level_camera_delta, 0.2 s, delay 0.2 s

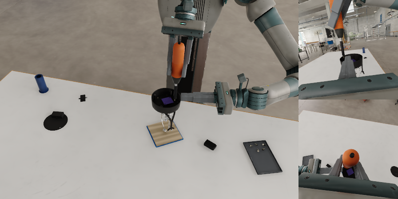R 85 511 673, -14 82 -56, -97 0 25, 36. L 123 644 701, -100 4 8, 8 0 100, 0. Base. Camera 1626, 0 68 73, 100 1 0

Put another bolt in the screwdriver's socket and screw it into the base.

R501536502501500500490 L493505526500500500500 B500500500
